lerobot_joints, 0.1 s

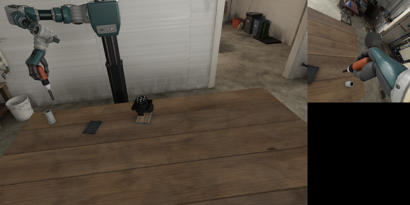R joints 113 67 -121 116 54 -70 88, 537 -302 358, 2 1 -100, 87 -50 2, 26, tips 15 26 124, 23 67 125, 6 67 125, -10 43 56, -22 42 51. Torso joints 833. Base. Camera 1501 198 761, -83 6 -56, 12 99 -6
{"j1.pos": 113.2, "j2.pos": 67.2, "j3.pos": -121.4, "j4.pos": 116.1, "j5.pos": 54.4, "j6.pos": -70.4, "j7.pos": 87.6, "grip.pos": 27, "thumb_x.pos": 14.5, "thumb_y.pos": 26.4, "thumb_z.pos": 124.1, "index_x.pos": 23.0, "index_y.pos": 67.4, "index_z.pos": 125.0, "middle_x.pos": 6.3, "middle_y.pos": 67.3, "middle_z.pos": 125.1, "ring_x.pos": -10.1, "ring_y.pos": 43.4, "ring_z.pos": 55.9, "little_x.pos": -21.8, "little_y.pos": 42.1, "little_z.pos": 50.9, "t1.pos": 832.9, "forward.pos": 0.0, "left.pos": 0.0, "turn_left.pos": 0.0}

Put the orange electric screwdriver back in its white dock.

{"j1.pos": 113.2, "j2.pos": 66.7, "j3.pos": -121.3, "j4.pos": 115.9, "j5.pos": 54.6, "j6.pos": -70.6, "j7.pos": 87.7, "grip.pos": 11, "thumb_x.pos": 17.0, "thumb_y.pos": 56.4, "thumb_z.pos": 113.1, "index_x.pos": 21.0, "index_y.pos": 50.7, "index_z.pos": 119.2, "middle_x.pos": 5.6, "middle_y.pos": 53.8, "middle_z.pos": 119.6, "ring_x.pos": -9.8, "ring_y.pos": 43.7, "ring_z.pos": 55.3, "little_x.pos": -21.3, "little_y.pos": 41.8, "little_z.pos": 51.1, "t1.pos": 833.0, "forward.pos": -29.3, "left.pos": -38.3, "turn_left.pos": -0.1}
